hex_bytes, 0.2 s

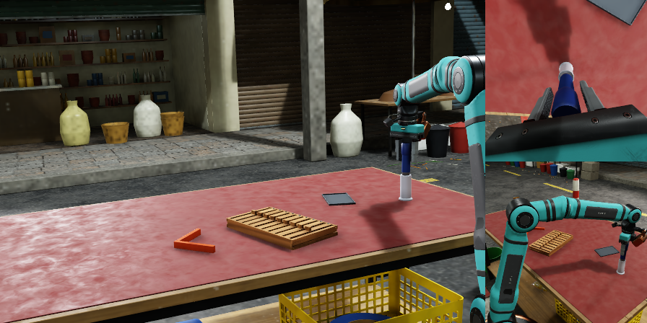R 567 379 1925, -2 100 -1, -62 -1 79, 52. Base. Camera 532, -1 19 98, 100 5 0

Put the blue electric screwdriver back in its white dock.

7FE7FF7BB800800800870800800800
